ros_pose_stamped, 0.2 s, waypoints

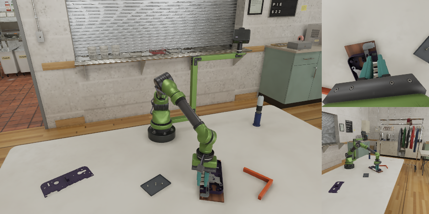R 496 24 51, 1 -4 -100, -46 -89 3, 17. Camera 1160 -344 725, -88 26 -40, 29 96 -2
pose: {position: {x: 0.4958, y: 0.0239, z: 0.0515}, orientation: {x: 0.972, y: -0.236, z: 0.008, w: 0.018}}
gripper: {position: 0.0171}

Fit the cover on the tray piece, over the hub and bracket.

pose: {position: {x: 0.4950, y: 0.0210, z: 0.0545}, orientation: {x: 0.971, y: -0.236, z: 0.005, w: 0.017}}
